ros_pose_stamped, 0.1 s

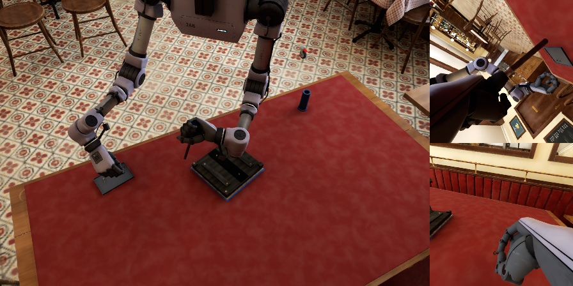R 526 -215 111, -22 41 -89, 79 61 9, 0, tips 16 40 108, 21 51 109, 5 44 71, -11 41 62, -27 39 56. L 433 -2 287, 69 -69 23, 68 72 10, 0, tips 34 -64 103, 21 -39 66, 5 -38 67, -11 -33 62, -26 -31 59. Base. Camera 1147 357 1205, -61 -19 -77, -29 96 0
right_pose: {position: {x: 0.5262, y: -0.2146, z: 0.1115}, orientation: {x: -0.419, y: -0.876, z: -0.142, w: 0.193}}
right_gripper: {position: 0.0000}
right_thumb: {thumb_x: 0.0158, thumb_y: 0.0403, thumb_z: 0.1079}
right_index: {index_x: 0.0212, index_y: 0.0512, index_z: 0.1093}
right_middle: {middle_x: 0.0050, middle_y: 0.0438, middle_z: 0.0705}
right_ring: {ring_x: -0.0115, ring_y: 0.0411, ring_z: 0.0620}
right_little: {little_x: -0.0273, little_y: 0.0385, little_z: 0.0564}
left_pose: {position: {x: 0.4326, y: -0.0023, z: 0.2874}, orientation: {x: 0.267, y: 0.561, z: -0.260, w: 0.739}}
left_gripper: {position: 0.0000}
left_thumb: {thumb_x: 0.0345, thumb_y: -0.0643, thumb_z: 0.1030}
left_index: {index_x: 0.0213, index_y: -0.0391, index_z: 0.0659}
left_middle: {middle_x: 0.0050, middle_y: -0.0383, middle_z: 0.0665}
left_ring: {ring_x: -0.0108, ring_y: -0.0332, ring_z: 0.0624}
left_little: {little_x: -0.0257, little_y: -0.0312, little_z: 0.0589}
base: {forward: 0.0000, left: 0.0000, turn_left: 0.000}

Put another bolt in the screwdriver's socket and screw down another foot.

right_pose: {position: {x: 0.5268, y: -0.1676, z: 0.1305}, orientation: {x: -0.455, y: -0.815, z: -0.212, w: 0.290}}
right_thumb: {thumb_x: 0.0168, thumb_y: 0.0424, thumb_z: 0.1069}
right_index: {index_x: 0.0212, index_y: 0.0487, index_z: 0.1077}
right_middle: {middle_x: 0.0050, middle_y: 0.0438, middle_z: 0.0700}
right_ring: {ring_x: -0.0115, ring_y: 0.0410, ring_z: 0.0617}
right_little: {little_x: -0.0272, little_y: 0.0388, little_z: 0.0556}
left_pose: {position: {x: 0.4438, y: 0.0014, z: 0.3236}, orientation: {x: 0.255, y: 0.510, z: -0.287, w: 0.770}}
left_thumb: {thumb_x: 0.0347, thumb_y: -0.0653, thumb_z: 0.1019}
left_index: {index_x: 0.0193, index_y: -0.0452, index_z: 0.0584}
left_middle: {middle_x: 0.0080, middle_y: -0.0463, middle_z: 0.0565}
left_ring: {ring_x: -0.0088, ring_y: -0.0421, ring_z: 0.0552}
left_little: {little_x: -0.0257, little_y: -0.0412, little_z: 0.0480}
